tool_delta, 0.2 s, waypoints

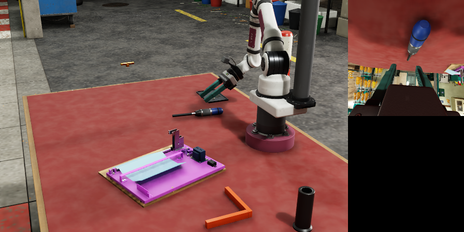R 116 619 1681, -80 56 -21, 26 1 -96, 44. Camera 1456, -1 38 92, 100 2 0

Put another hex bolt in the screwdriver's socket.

R508469491493522493495
